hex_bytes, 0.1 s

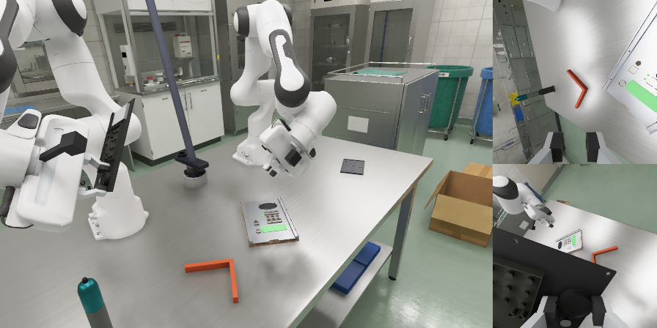R -277 228 475, 74 51 45, 9 59 -80, 32. L 54 374 789, -67 62 -41, 53 79 32, 22. Camera 585, -2 41 91, 100 5 0

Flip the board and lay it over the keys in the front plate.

85B7C98E983A853711FFE7E37C47D089E82068ABA3
